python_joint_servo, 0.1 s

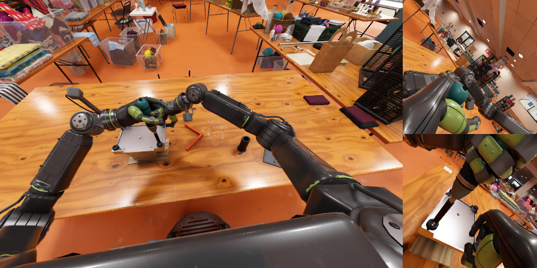R joints 63 14 -62 80 82 -57 -29, 511 102 165, 4 25 -97, 16 95 25, 5, tips 18 33 107, 18 62 108, 7 43 74, -10 40 66, -21 39 59. L joints 30 42 -24 111 124 -52 31, 401 62 336, -50 -87 0, -86 50 -3, 20, tips 15 -22 124, 15 -71 125, 7 -44 74, -9 -37 71, -22 -33 68. Torso joints 408. Base. Head -8 52. Camera 98 -9 610, 61 -8 -79, -14 -99 0
right.servo_j([1.091, 0.239, -1.085, 1.389, 1.435, -0.989, -0.511])
right.gripper.move(0.005)
right.move_thumb(0.018, 0.033, 0.107)
right.move_index(0.018, 0.062, 0.108)
right.move_middle(0.007, 0.043, 0.074)
right.move_ring(-0.010, 0.040, 0.066)
right.move_little(-0.021, 0.039, 0.059)
left.servo_j([0.516, 0.725, -0.424, 1.930, 2.158, -0.910, 0.536])
left.gripper.move(0.020)
left.move_thumb(0.015, -0.022, 0.124)
left.move_index(0.015, -0.071, 0.125)
left.move_middle(0.007, -0.044, 0.074)
left.move_ring(-0.009, -0.037, 0.071)
left.move_little(-0.022, -0.033, 0.068)
torso.move(0.408)
base.move(0.000, 0.000, 0.000)
head.move(-0.136, 0.904)

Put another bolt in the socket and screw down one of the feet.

right.move_index(0.018, 0.061, 0.108)
left.servo_j([0.513, 0.729, -0.421, 1.930, 2.158, -0.914, 0.531])
left.move_thumb(0.014, -0.022, 0.124)
left.move_middle(0.007, -0.044, 0.072)
left.move_ring(-0.010, -0.043, 0.060)
left.move_little(-0.022, -0.041, 0.052)
